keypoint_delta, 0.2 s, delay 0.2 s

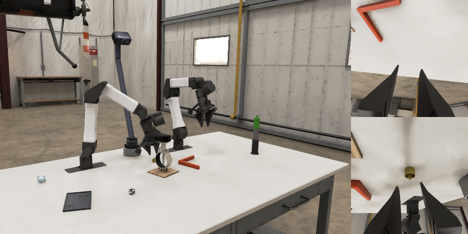R -112 459 1493, 25 84 49, -94 8 33, 39. L 168 315 1576, 23 86 -45, 88 1 47, 39. Camera 511, 0 17 99, 100 -2 0

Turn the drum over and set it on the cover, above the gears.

R510519506490508497481502499 L500500500
